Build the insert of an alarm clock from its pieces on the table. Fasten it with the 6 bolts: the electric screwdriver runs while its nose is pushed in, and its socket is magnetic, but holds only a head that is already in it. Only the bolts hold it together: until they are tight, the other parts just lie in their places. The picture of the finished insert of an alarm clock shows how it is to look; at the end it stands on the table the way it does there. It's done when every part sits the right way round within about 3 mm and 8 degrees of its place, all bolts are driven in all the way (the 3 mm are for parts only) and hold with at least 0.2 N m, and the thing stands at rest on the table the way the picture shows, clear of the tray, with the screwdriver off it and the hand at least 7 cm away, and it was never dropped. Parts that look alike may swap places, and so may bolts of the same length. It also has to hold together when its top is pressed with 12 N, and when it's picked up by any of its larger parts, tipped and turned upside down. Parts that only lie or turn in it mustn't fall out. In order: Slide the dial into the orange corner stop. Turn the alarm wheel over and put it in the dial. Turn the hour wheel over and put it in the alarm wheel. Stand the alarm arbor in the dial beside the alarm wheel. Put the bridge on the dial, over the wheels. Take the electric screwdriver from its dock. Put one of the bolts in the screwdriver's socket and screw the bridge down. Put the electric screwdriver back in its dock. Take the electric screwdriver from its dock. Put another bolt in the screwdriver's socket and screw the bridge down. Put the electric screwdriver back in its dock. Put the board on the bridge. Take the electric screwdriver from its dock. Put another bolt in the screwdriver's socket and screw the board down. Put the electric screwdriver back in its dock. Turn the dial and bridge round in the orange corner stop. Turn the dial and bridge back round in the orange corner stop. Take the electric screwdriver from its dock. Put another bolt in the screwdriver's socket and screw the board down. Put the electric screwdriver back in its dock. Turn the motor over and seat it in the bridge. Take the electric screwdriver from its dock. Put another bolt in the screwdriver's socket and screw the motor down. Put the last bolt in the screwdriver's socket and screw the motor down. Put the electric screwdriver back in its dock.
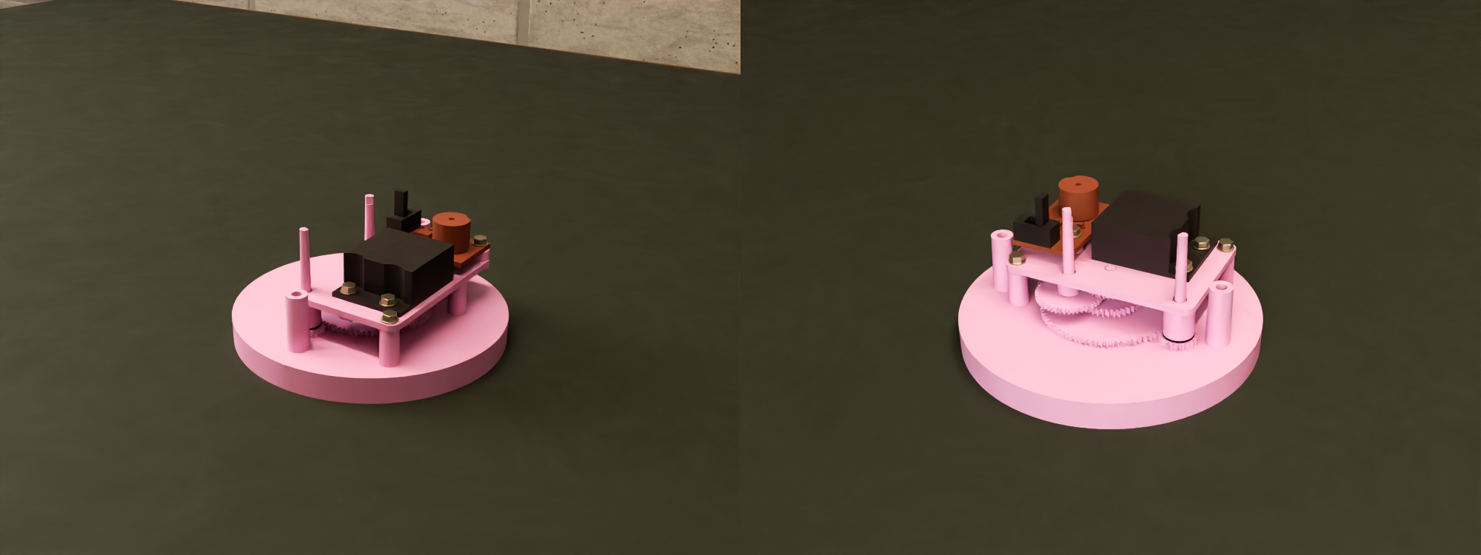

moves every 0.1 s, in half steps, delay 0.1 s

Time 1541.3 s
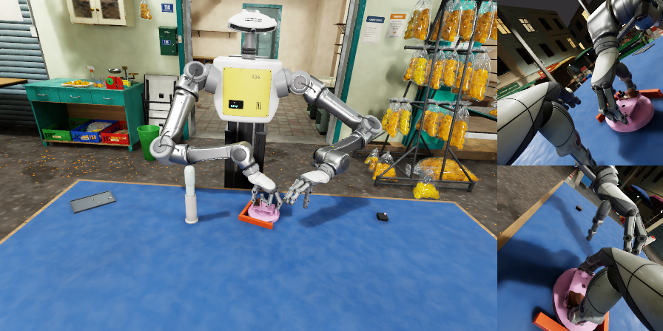C526 R521648475496600498593503462065t512512634i526594635m507591635r489543570e417610513 L548633462462588470569548554104t509510633i524389635m507388635r489386631e640590558

R499500502
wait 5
Rt500501500r500500501
hold
hold
Rt501503500
Rr500500499
hold
hold
Rt501502500
hold
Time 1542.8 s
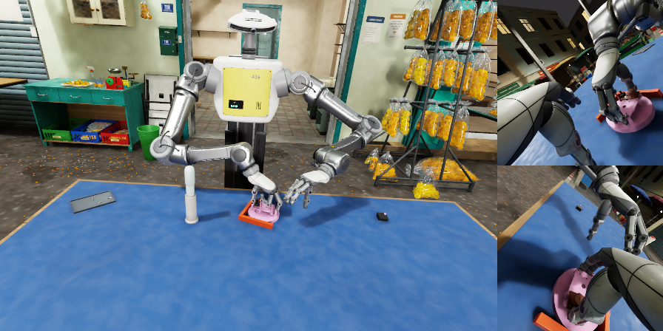C526 R521648475496600498593503462065t512511634i526594635m507591635r489543569e417610513 L548633462462587470569548554104t509510633i524389635m507388635r489386631e640590558

hold
hold
hold
Rr500500501
Rt500501500
hold
hold
hold
Rt501502500
hold
hold
Rr500500499
hold
hold
hold
Rr500500501
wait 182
L499498502502500501500
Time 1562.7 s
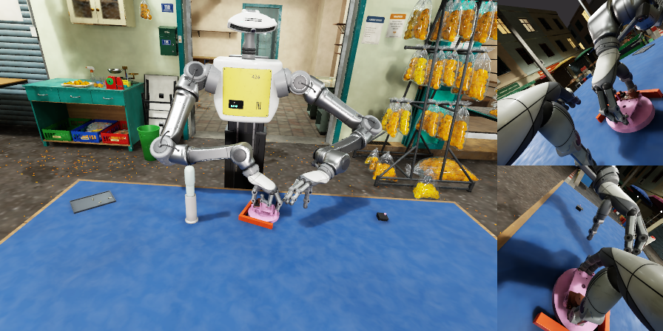C526 R521648475496600498593503462065t512511634i526594635m507591635r489543570e417610513 L548633462462587470569548554104t509510633i524389635m507388635r489386631e640590558

L502498501504496505500
L506496502508490510500
R497498500499500502500 L510494502512486514500
L513490502516482519500
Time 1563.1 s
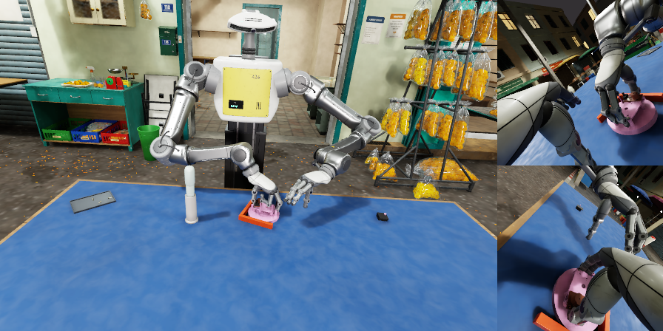C526 R521648475496600498593503462065t512511634i526594635m507591635r489543570e417610513 L549633462458587472563549560104t509510633i524389635m507388635r489386631e640591560

L514488500518480523500
L513488502519478525500
L513490502520478524500
L514490500518478523500
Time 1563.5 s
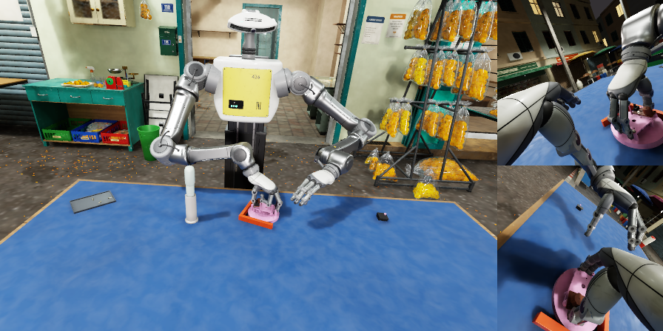C526 R521648475496600498593503462065t512511634i526594635m507591635r489543570e417610513 L552631462447582477544549575104t509510633i524389635m507388635r489386631e638595566

L514490500518478523500
L516490501520476524500
L516490501519478525500
L515492503517478524500
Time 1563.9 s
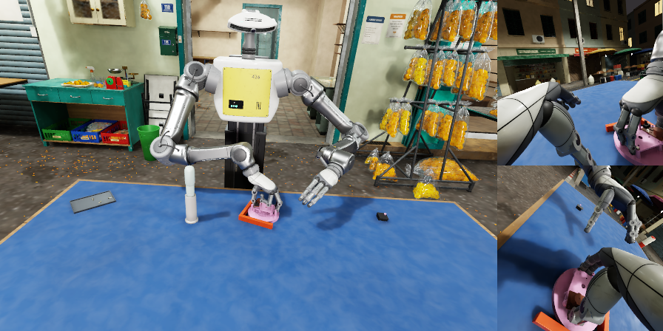C526 R521648475496600498593503462065t512511634i526594635m507591635r489543570e417610513 L556629462437574479522543588104t509510633i524389635m507388635r489386631e634603573

L515492503518478523500
L513492502518478523500
L513492502520478524500
L513490502520478524500
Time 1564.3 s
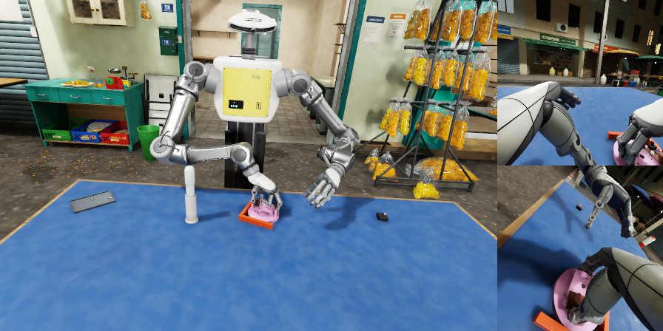C526 R521648475496600498593503462065t512511634i526594635m507591635r489543570e417610513 L560627462427565478500532595104t509510633i524389635m507388635r489386631e628610580

L514492505518478523500
L512492504518478523500
L512492504520478524500
L510490502520478524500
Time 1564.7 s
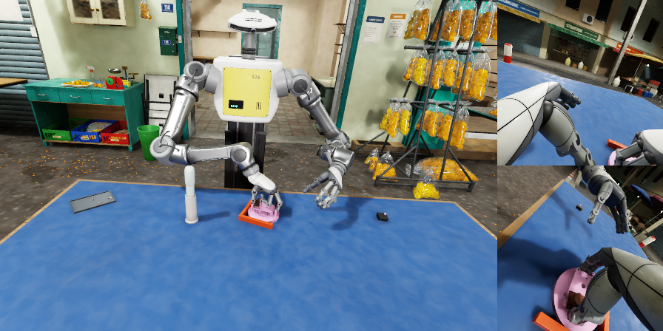C526 R521648475496600498593503462065t512511634i526594635m507591635r489543570e417610513 L563625462420554474480516597104t509510633i524389635m507388635r489386631e620618585

L510490502518478523500
L512490504518478523500
L512492504518478523500
L512492504517480521500
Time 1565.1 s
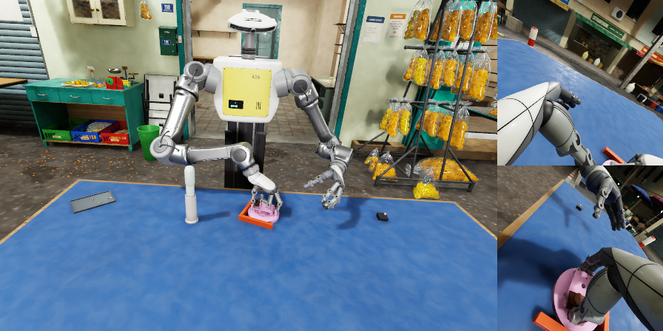C526 R521648475496600498593503462065t512511634i526594635m507591635r489543570e417610513 L566624462416544468462496593104t509510633i524389635m507388635r489386631e611624588

L509492504515484518500
L505492503509490511500
L502494501504494505500
L500498500500498503500
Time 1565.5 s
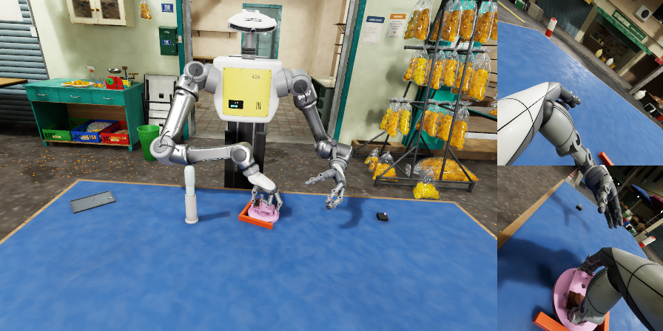C526 R521648475496600498593503462065t512511634i526594635m507591635r489543570e417610513 L568623463415537463454483587104t509510633i524389635m507388635r489386631e605628589

hold
hold
hold
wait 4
R500498503
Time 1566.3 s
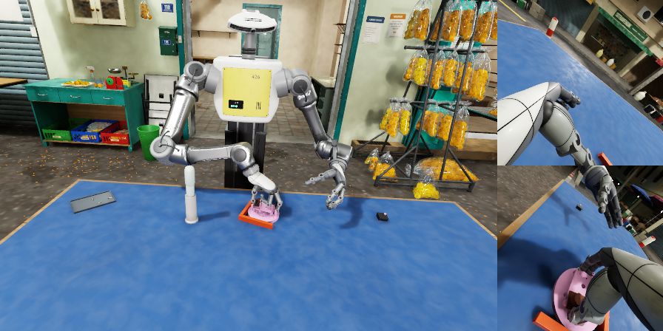C526 R521648475496600498593503462065t512511634i526594635m507591635r489543570e417610513 L568623462415536462454483587104t509510633i524389635m507388635r489386631e605628589

R502498504500504500500
R505498503500512500500
R506498502500518500500
R506498502500526500500t501503500
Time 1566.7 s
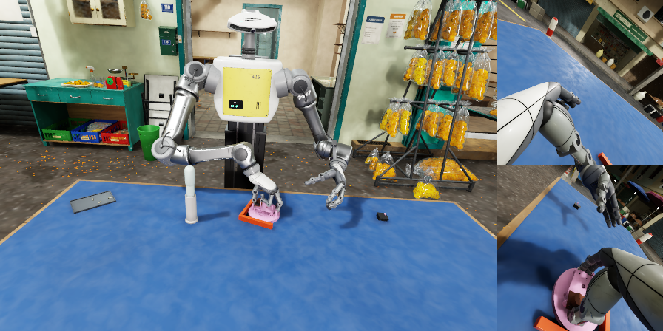C526 R522648475495600498590503457066t512511634i526594635m507591635r489543570e419611514 L568623462415536462454483587104t509510633i524389635m507388635r489386631e605628589

R506498502500532500500
R504498501498534499500t500502500
R504498498498534499500
R504500498500534500500
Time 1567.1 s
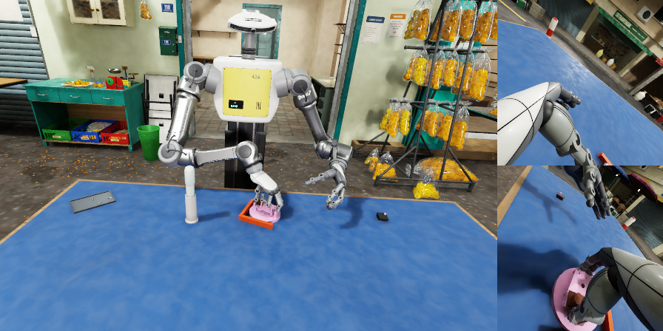C526 R523648475496600499578503437065t512511634i526594635m507591635r489543570e424616518 L568623462415536462454483587104t509510633i524389635m507388635r489386631e605628589

R503498500499534502500
R503498500499534502500t500505500i500497500m499498500
R504498498497534500500t500507500i500496500m499497500r500501498
R503500500497534500500t500506500i500497500r500500497
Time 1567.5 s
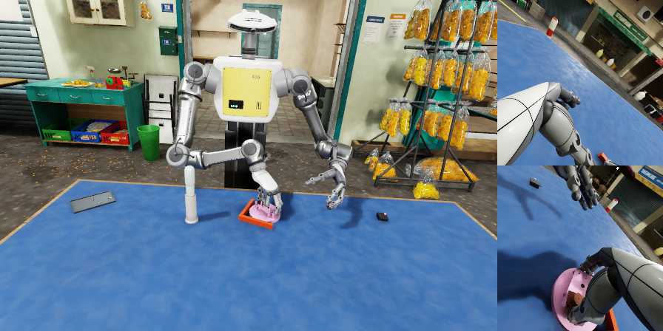C526 R524648474496600501559503419065t512511634i526594635m507591635r489544570e430621523 L568623462415536462454483587104t509510633i524389635m507388635r489386631e605628589

R503498500500534500500t500504500i500498500m500499500r500500497
R501498498500534500500r500500498
R501500498499534502500t500503500
R502498497499534502500t500502500i500499500r500500501
